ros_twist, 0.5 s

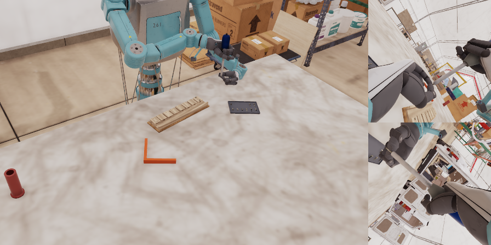R 543 109 286, 100 1 -5, -1 100 -3, 0, tips 37 63 103, 20 34 73, 6 33 72. L 484 106 140, -18 -95 24, -98 18 -2, 0, tips 17 -40 107, 19 -52 108, 7 -44 70. Base. Camera 1548 -922 1060, -61 47 -64, 57 82 6

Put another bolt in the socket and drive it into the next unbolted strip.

right_twist: {linear: {x: 0.000, y: 0.000, z: 0.000}, angular: {x: 0.00, y: 0.00, z: 0.00}}
right_gripper: {position: 0.000}
right_thumb: {thumb_x: 0.000, thumb_y: 0.000, thumb_z: 0.000}
right_index: {index_x: 0.000, index_y: 0.000, index_z: 0.000}
right_middle: {middle_x: -0.001, middle_y: 0.000, middle_z: -0.002}
left_twist: {linear: {x: 0.000, y: 0.001, z: -0.020}, angular: {x: 0.00, y: 0.00, z: 0.00}}
left_gripper: {position: 0.000}
left_thumb: {thumb_x: 0.000, thumb_y: 0.000, thumb_z: 0.000}
left_index: {index_x: 0.000, index_y: 0.000, index_z: 0.000}
left_middle: {middle_x: 0.000, middle_y: 0.000, middle_z: 0.000}
cmd_vel: {linear: {x: 0.000, y: 0.000}, angular: {z: 0.000}}
